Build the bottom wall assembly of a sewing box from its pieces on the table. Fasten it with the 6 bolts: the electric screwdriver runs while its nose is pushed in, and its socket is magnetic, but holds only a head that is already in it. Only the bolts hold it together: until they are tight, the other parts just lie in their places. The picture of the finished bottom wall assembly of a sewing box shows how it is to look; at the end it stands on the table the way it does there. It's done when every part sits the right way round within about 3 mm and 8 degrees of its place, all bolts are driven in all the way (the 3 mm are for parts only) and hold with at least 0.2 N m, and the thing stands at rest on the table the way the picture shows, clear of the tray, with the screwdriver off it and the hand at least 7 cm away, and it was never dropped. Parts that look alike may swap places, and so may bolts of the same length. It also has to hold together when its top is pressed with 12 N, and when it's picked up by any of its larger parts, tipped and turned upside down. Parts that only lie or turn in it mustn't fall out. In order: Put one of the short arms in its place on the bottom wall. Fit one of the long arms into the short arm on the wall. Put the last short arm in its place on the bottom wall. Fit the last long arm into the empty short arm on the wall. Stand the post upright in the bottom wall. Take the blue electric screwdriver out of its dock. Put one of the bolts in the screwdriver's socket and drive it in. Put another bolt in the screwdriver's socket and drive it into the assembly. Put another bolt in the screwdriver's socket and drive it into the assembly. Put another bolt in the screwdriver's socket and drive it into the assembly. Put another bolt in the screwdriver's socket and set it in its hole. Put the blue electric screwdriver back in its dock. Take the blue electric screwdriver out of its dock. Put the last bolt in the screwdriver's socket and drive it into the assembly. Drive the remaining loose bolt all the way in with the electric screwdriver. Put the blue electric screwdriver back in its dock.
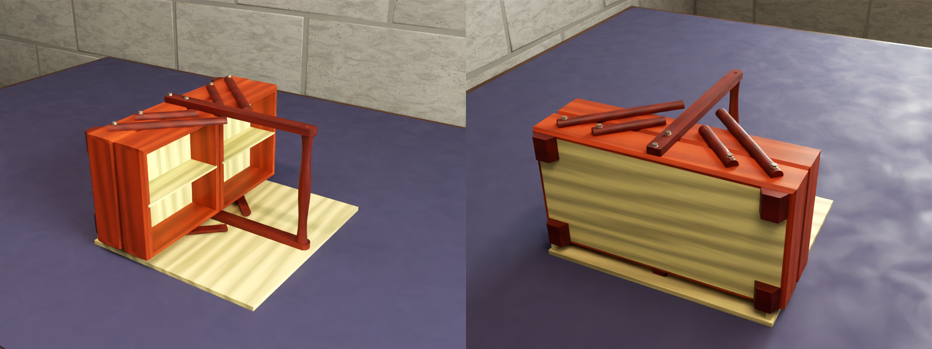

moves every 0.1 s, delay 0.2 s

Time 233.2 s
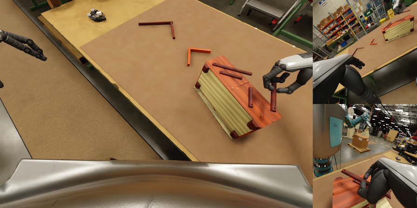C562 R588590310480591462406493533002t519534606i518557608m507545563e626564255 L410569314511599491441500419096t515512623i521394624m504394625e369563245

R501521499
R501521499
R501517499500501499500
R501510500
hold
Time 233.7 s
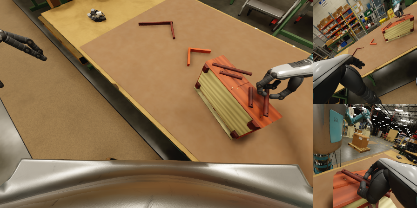C562 R588599310480590462406493533002t519534606i518557608m507545563e625567253 L410569314511599491441500419096t515512623i521394624m504394625e369563245

hold
hold
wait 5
Ri501494496
hold
hold
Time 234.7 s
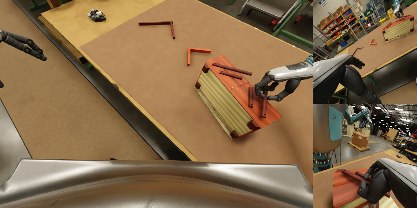C562 R588600310480591462406494534002t519534606i518557608m507545563e625567253 L410569314511599491441500419096t515512623i521394624m504394625e369563245

Ri501495497
hold
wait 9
R500501500
R500505501500498500500
R501509501500496500500
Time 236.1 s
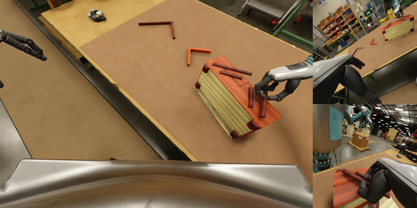C562 R588600310480591462406494534003t519533607i519557608m507545563e625567253 L410569314511599491441500419096t515512623i521394624m504394625e369563245

R501509501
R500508500500498500500
hold
hold
hold
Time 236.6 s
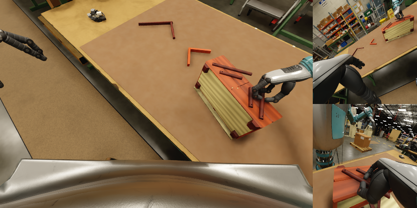C562 R588604310482591462405493530003t519533607i519557608m507545563e624569255 L410569314511599491441500419096t515512623i521394624m504394625e369563245

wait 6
R500501500
hold
R500501500
R500501500
R500502500
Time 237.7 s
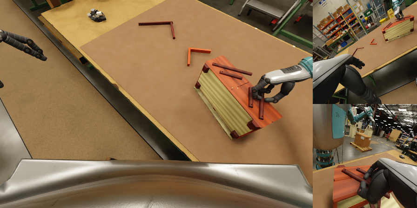C562 R589604310482591462405494529003t519533607i519557608m507545563e624569255 L410569314511599491441500419096t515512623i521394624m504394625e369563245

Rt499504498
hold
hold
hold
Ri501495498
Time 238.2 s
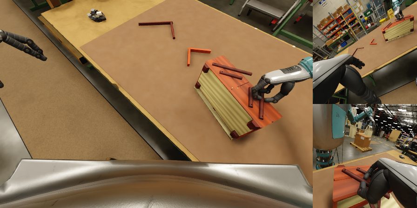C562 R589604310482591462405493529003t519533607i519557607m507545563e624569255 L410569314511599491441500419096t515512623i521394624m504394625e369563245

Rt499504497
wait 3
Rt499502498i500497498
Rt500501500i500499500
Rt500499500i500501500
Rt500498500i500502500
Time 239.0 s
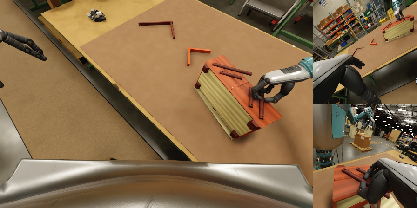C562 R589604311482591462405493530003t519533607i519557608m507545563e624569255 L410569314511599491441500419096t515512623i521394624m504394625e369563245

Rt500497500i500503500
Rt500496500i500504500
Ri500504500m500500501
Ri499505501
Rt499496500i498508501m500499503
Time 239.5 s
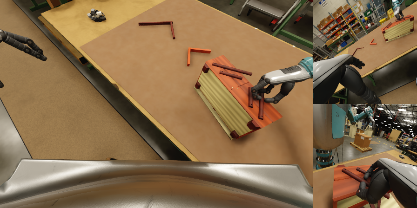C562 R589605311482591462405493530006t519531606i519558607m507545563e624569255 L410569314511599491441500419096t515512623i521394624m504394625e369563245

R499499500t498497501i498508502m500499505
R499497500t498497501i498509502m500500506
R499493500t499501500i498507501m500500506
R499488501t500501500i500502500m500499505
R497483503500501500500i500498499
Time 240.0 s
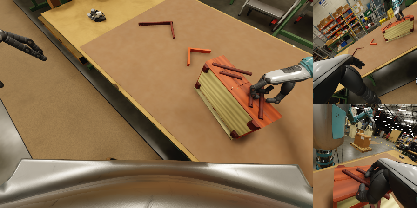C562 R589604310482591462405493529014t518526607i517567608m507544568e624569255 L410569314511599491441500419096t515512623i521394624m504394625e369563245

R493480507m500500502
R488481511500501500500
R484485514500502500500i500499500
R483490514500502501500
R486494512500502501500
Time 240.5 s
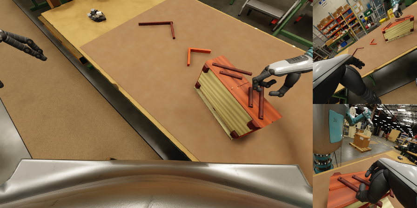C562 R586595313482591462405494531013t518527607i517567607m507543574e623568258 L410569314511599491441500419096t515512623i521394624m504394625e369563245

R491498509
R495499505500501500500
hold
R499500500
hold
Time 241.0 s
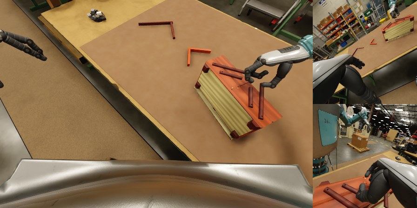C562 R579592319480590462406493533013t517527607i517567608m507544574e620569264 L410569314511599491441500419096t515512623i521394624m504394625e369563245

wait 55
Rt500499500i500501502m500500501
Rt500494507i499508510m499500510
Rt501481516i500522517m498508530
Rt501472516i501529514m498536546
Rt501469508i504527505m498558538
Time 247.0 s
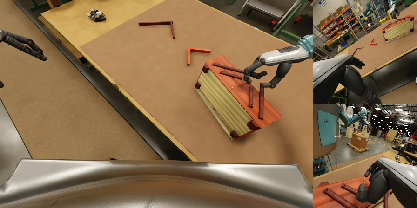C562 R579592319480590462406493533019t518524611i516573615m506543581e620569264 L410569314511599491441500419096t515512623i521394624m504394625e369563245

Rt498480501i504515499m500551518
Rt497491499i503507499
Rt497496499m500511499
hold
hold
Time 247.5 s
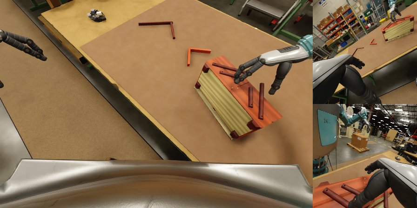C562 R579592319480590462406493533096t516490624i521604625m504603625e620569264 L410569314511599491441500419096t515512623i521394624m504394625e369563245

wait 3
B501502499
B503506497
B506511495
B509516492
B511521490
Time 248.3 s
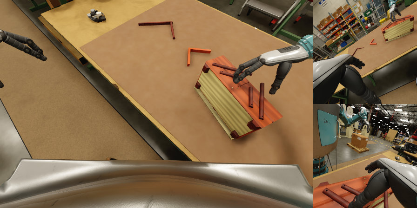C562 R579593319480590463406493533096t515488623i521606624m504606625e620569264 L410569314511599491441500419096t515512623i521394624m504394625e369563245

B513525488
B515529486
B518533484
B520537482
B522541480
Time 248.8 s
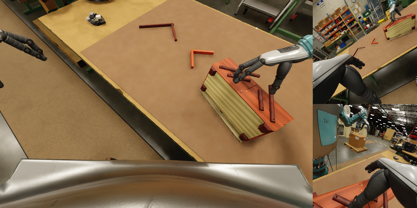C562 R579592319480590463406493533096t515488623i521606624m504606625e620569264 L410569314511599491441500419096t515512623i521394624m504394625e369563245

B524545478
B527548477
B528550475
B529553474
B531556473
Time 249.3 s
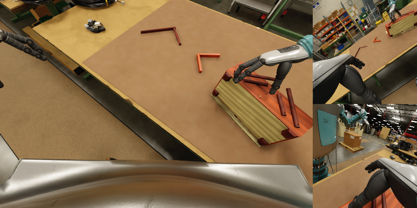C562 R579592319480591463406493534096t515488623i521606624m504606625e620569264 L410569314511599491441500419096t515512623i521394624m504394625e369563246

B532558472
B533559470
B534561469
B535563469
B535563469
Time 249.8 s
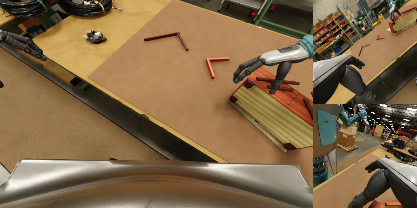C562 R579592319480591463406493534096t515488623i521606624m504606625e621569264 L410569314511599491441500419096t515512623i521394624m504394625e369563245

B536563469
B536564469
B535564469
B535563469
B535562469
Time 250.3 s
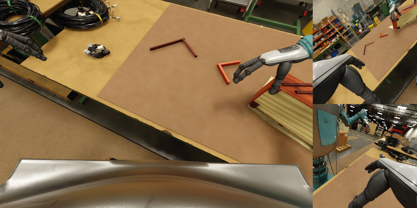C562 R579593319480590463406493534096t515488623i521606624m504606625e620569264 L410569314511599491441500419096t515512623i521394624m504394625e369563245

B534561470
B533560471
B532558472
B531555473
B529552474
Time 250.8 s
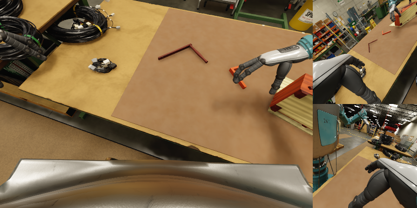C562 R579592319480590463406493534096t515488623i521606624m504606625e620569264 L410569314511599491441500419096t515512623i521394624m504394625e369563245

B527550475
B526547477
B524544479
B522541480
B520537482
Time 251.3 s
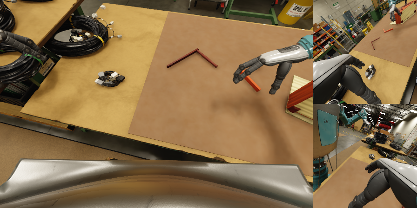C562 R579592319480591463406493534096t515488623i521606624m504606625e621569264 L410569314511599491441500419096t515512623i521394624m504394625e369563245

B517532484
B515528486
B513524488
B510520491
B508515493
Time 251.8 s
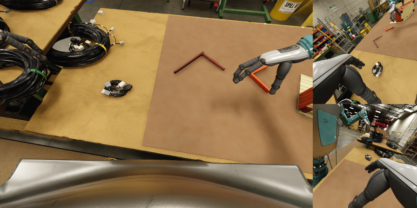C562 R579592318480590462406493533096t515488623i521606624m504606625e621569264 L410569314511599491441500419096t515512623i521394624m504394625e369563245

B506510495
B503505497
hold
hold
hold
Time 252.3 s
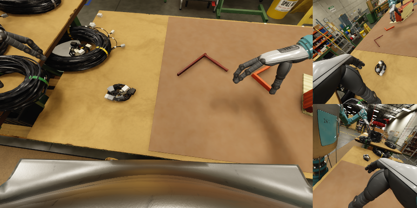C562 R579593318480590462406493533096t515488623i521606624m504606625e621569263 L410569313511599491441500419096t515512623i521394624m504394625e369563245

hold
hold
hold
hold
hold
hold
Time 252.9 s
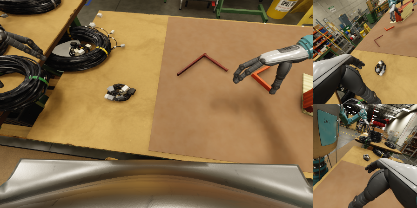C562 R579592319480590462406493533096t515488623i521606624m504606625e620569264 L410569314511599491441500419096t515512623i521394624m504394625e369563245

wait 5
R500502500 L500502500
R500508500e499510501 L500508501e500508501
R500517501e498521502 L500516501e500517503
R500524501499500500500e499529503 L500524501499500500500e501526504
R500526501e501531502 L500526501e501530504
R500526500e502530502 L500525500e501531504
R500521499e503526501 L500521499e500527504
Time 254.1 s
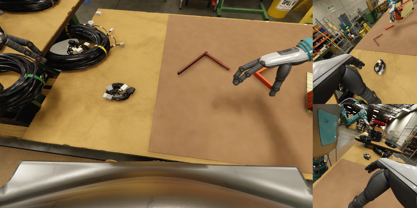C562 R579593317480590462406493534096t515488623i521606624m504606625e620571262 L410570312511599491441499419096t515512623i521394624m504394625e370564244

R500514499e503518500 L500514499501500500500
R500505499501500500500
L500500499
hold
hold
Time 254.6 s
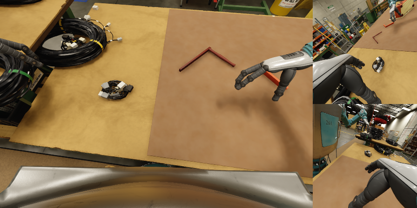C562 R579592312480590462406493534096t515488623i521606624m504606625e621572258 L410569307511599491441500419096t515512623i521394624m504394625e370566241

hold
hold
hold
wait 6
R499500503500501500500t500509501i500491501m500495500
R496502511502503499500t500514501i500485501m500489500
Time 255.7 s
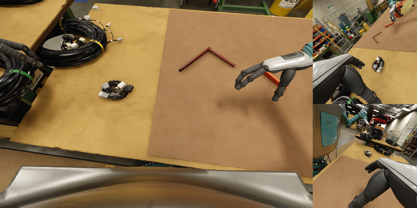C562 R579593312480591463406493534096t515488623i521606624m504606625e621572258 L410569307511599491441500419096t515512623i521394624m504394625e370566241

R493505521504506497500t500515501i500485501m500487500
R489508531506509495500t500513500i500487500m500488500
R485508539507510495500t500513500i500487500m500488500
R482507543507510495500t500513500i500488500m500488500
R480506545507510495500t500512500i500488500m500488500
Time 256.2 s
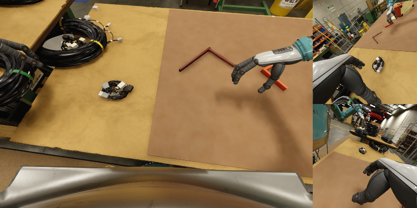C562 R576595323481594470410495542066t515507624i521586625m504591625e618573262 L410569307511599491441500419096t515512623i521394624m504394625e370566241

R478505545506509495500t500510500i500495500m500488500
R477504545505508495500t500502500i500495500m500490500
R477504545505507496500t500502500i500497500m500495500
R477504545505507496500i500498500m501500500
R477504545505507495500t500512497i500493498m500497499
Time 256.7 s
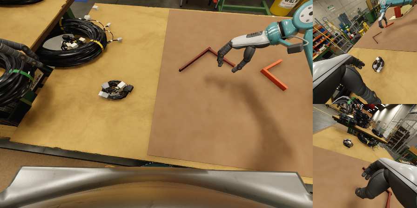C562 R565598346486597482417498556037t515520625i521572625m504572625e608574277 L410569307511599491441500419096t515512623i521394624m504394625e370566241

R477504545505508495500t502523494i500485496m500493498
R477504544506508495500t502526492i500483495m500490497
R477507544506507495500t499491502i500506502m500501501
R478512542505507495500
R479518540504507495500
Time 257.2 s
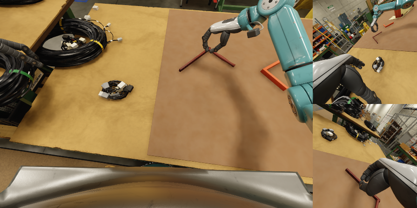C562 R553600370492599492425499566002t517543619i521556621m504564623e593570292 L410569307511599491441500419096t515512623i521394624m504394625e370566241

R480522537504507496500
R483522531504506496500
R488518522503504496500
R493511513503503497500
R498505506
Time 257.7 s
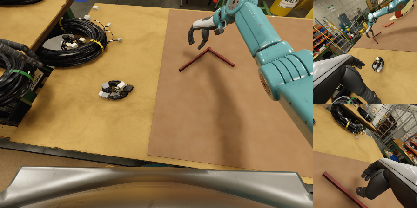C562 R543610389499600498432501574032t515523624i521570625m504570625e574562303 L410569307511599491441500419096t515512623i521394624m504394625e370566241

R500503502
hold
hold
hold
hold
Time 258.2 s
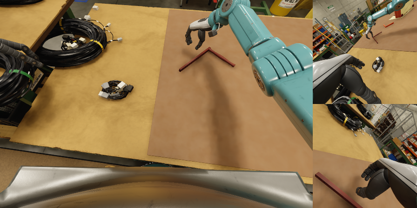C562 R542612391501600500434500575032t515523624i521570625m504570625e569560305 L410569307511599491441500419096t515512623i521394624m504394625e370566241

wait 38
R501503496
R503509489
R506517482499499501500
R507522478
R506522482
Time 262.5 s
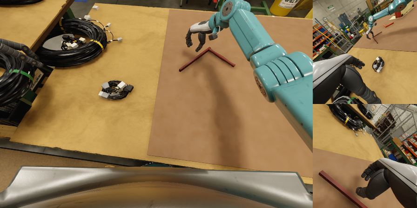C562 R543615387500600500434500575032t515523624i521570625m504570625e574566301 L410569307511599491441500419096t515512623i521394624m504394625e370566241

R503520490
R501518496
R500517498
R500512500
R500505500
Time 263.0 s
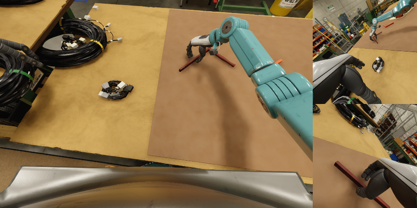C562 R545626382500600499433500574032t515523624i521570625m504570625e577574296 L410569307511599491441500419096t515512623i521394624m504394625e370566241

hold
Ri500501500
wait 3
Ri501501500
hold
Rt500504500i500496500m500495500
hold
Rt500504500i500495500m500495500
Rt500503500i500495500m500495500
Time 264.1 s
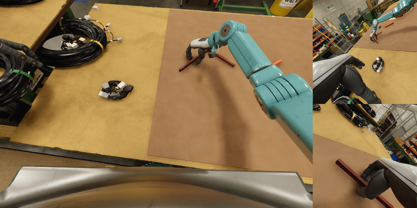C562 R545627382500600499433500574031t515524624i521570625m504569625e576574296 L410569307511599491441500419096t515512623i521394624m504394625e370566241

Rt500503500i500495500m500495500
Rt500503500i500495500m500495500
Rt500504500i500495500m500495500
Ri500495500m500495500
Rt500504500i500494500m500495500
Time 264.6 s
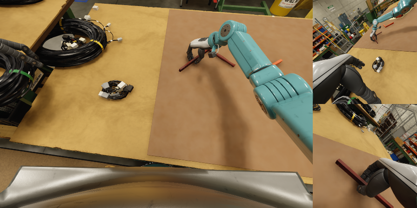C562 R545627382500600499433500574017t515529624i521562625m504560625e576574296 L410569307511599491441500419096t515512623i521394624m504394625e370566241

Rt500504500i500494500m500495500
Ri500494500m500495500
Ri500497499m500499499
Rt501512496i499493496m500496497
Rt502521492i499488494m500493496
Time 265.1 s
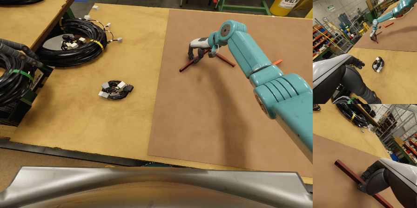C562 R545627382500600499433500574006t515533624i521555626m504554626e576574296 L410569307511599491441500419096t515512623i521394624m504394625e370566241

Rt503525489i499486493m501491495
R500498500t503524490
R500491500i498485494
R500481500m500491496
R500473498501498501500
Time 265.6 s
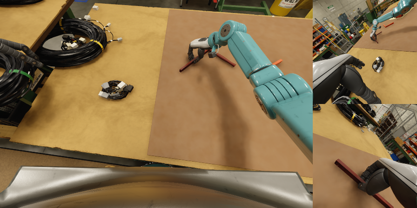C562 R545627382500600499433500574003t516536624i523553625m505554625e576574296 L410569307511599491441500419096t515512623i521394624m504394625e370566241

R499467495501497501500
R498459491501496502500m500490495
R496451488501494503500
R496448485501493504500
R496448485502493504500 Lt500498501i500502501m500503500
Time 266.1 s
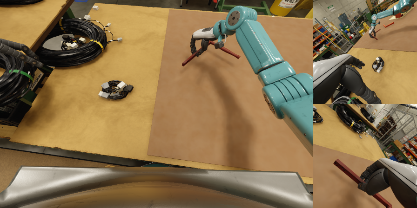C562 R544612380498600501430498572003t516535624i523553625m505554625e582572296 L410569307511599491441500419096t515512623i521394624m504394625e370566241

R496450484502493504500e514488501 L502499501500501499500t500492501i500508501m500508500
R496452483501493504500 L506496503501502498500t500489501i500511501m500512500
R495459482501493505500 L513491506502504497500t500488500i500512500m500512500
R493465481502493505500t503524490 L520486509502506494500t500488500i500511500m500512500
R493473480502494506500 L529480513503509491500t500488500i500511500m500512500
